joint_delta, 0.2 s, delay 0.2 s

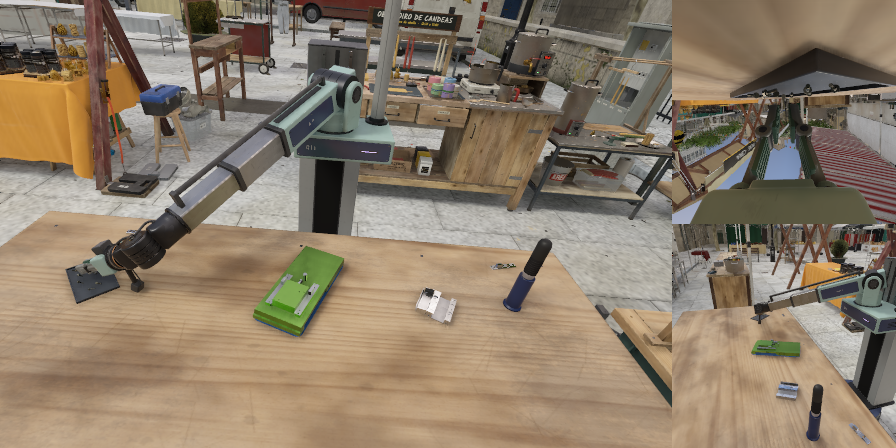R joints 35 71 160 160 -68 -61 -82, 610 -620 36, -19 -86 -47, 98 -22 1, 11. Torso joints 670. Base. Camera 1270 -1 686, -82 3 -57, -1 100 8

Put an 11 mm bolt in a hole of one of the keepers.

R527497506506493537487500
